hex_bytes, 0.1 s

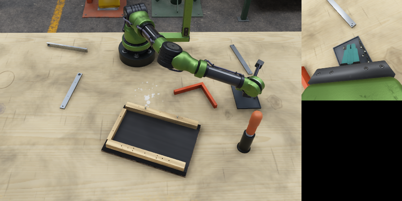R 396 961 889, 18 71 68, 97 0 -25, 2. Camera 983, 0 77 64, 100 0 0

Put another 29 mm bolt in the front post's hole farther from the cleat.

8197F57E5800800800FF8
